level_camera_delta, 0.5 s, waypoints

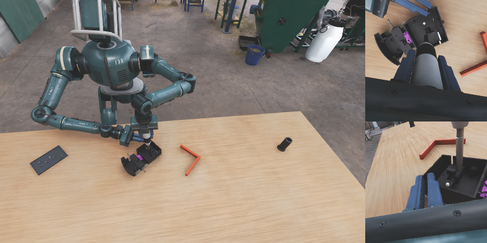R -158 796 548, 97 21 -9, -10 0 -100, 7. L -127 674 484, 0 100 0, 99 0 15, 37. Base. Camera 863, 5 75 65, 100 -6 0

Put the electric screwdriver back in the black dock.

R500502500500500501501 L503510500500500500465 B500500500
